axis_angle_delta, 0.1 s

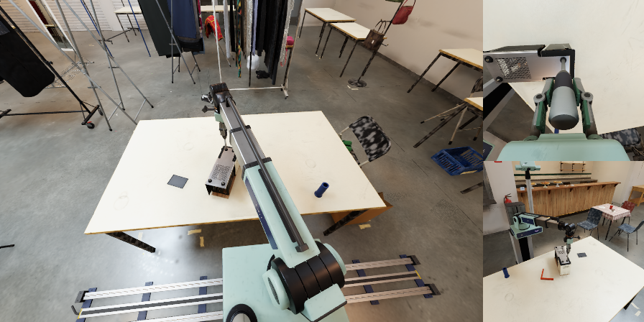R 736 200 1079, 1 -1 -100, 94 -33 1, 34. Base. Camera 30 163 1678, 62 -5 -78, -9 -100 0

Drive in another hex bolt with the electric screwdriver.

position: 0.0 0.0 -0.3; rotation: -0.43 0.79 -0.44 0.1; gripper: 0.0
